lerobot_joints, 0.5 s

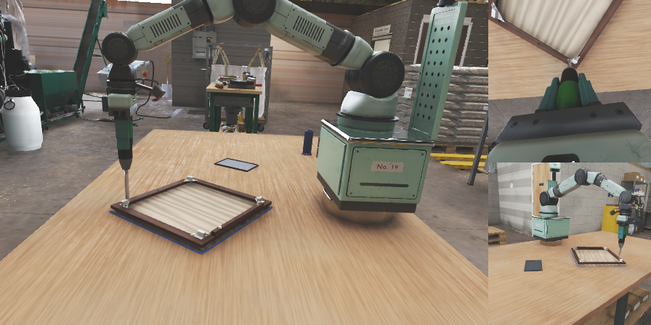R joints -6 61 2 57 -2 62 3, 636 50 184, 0 0 -100, -10 100 0, 35. Camera 373 879 396, -4 -96 -29, -100 3 5
{"j1.pos": -6.3, "j2.pos": 60.7, "j3.pos": 2.1, "j4.pos": 57.5, "j5.pos": -2.3, "j6.pos": 61.7, "j7.pos": 2.5, "grip.pos": 37}

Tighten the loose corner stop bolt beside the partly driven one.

{"j1.pos": -6.3, "j2.pos": 61.0, "j3.pos": 2.0, "j4.pos": 57.4, "j5.pos": -2.2, "j6.pos": 61.6, "j7.pos": 3.1, "grip.pos": 27}
